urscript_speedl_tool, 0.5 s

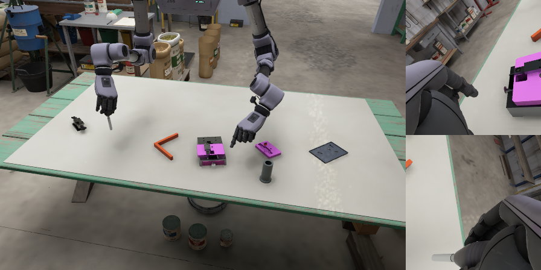R -380 611 1034, -31 95 -2, 52 15 -84, 24, tips 14 25 124, 22 64 125, 5 64 125, -12 59 122, -31 59 109. L 169 714 958, -11 99 -9, 77 15 63, 59, tips 15 5 125, 25 -94 128, 5 -44 74, -11 -40 66, -27 -37 59. Base. Camera 827, 1 58 82, 100 -1 0

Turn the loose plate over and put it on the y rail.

speedl(in_tool([-0.024, 0.006, -0.015, 0.03, 0.00, 0.08]), a=5) # right
rq_move(230) # right
set_thumb([0.000, 0.000, 0.000]) # right
set_index([0.000, 0.000, 0.000]) # right
set_middle([0.000, 0.000, 0.000]) # right
set_ring([0.000, 0.000, 0.000]) # right
set_little([0.000, 0.000, 0.000]) # right
speedl(in_tool([0.024, 0.207, 0.016, -0.17, 0.01, 0.10]), a=5) # left
rq_move(231) # left
set_thumb([0.003, -0.082, -0.002]) # left
set_index([-0.007, 0.076, 0.002]) # left
set_middle([0.000, 0.000, -0.005]) # left
set_ring([0.000, 0.000, -0.004]) # left
set_little([0.001, -0.001, -0.004]) # left
set_base([0.000, 0.000, 0.000])
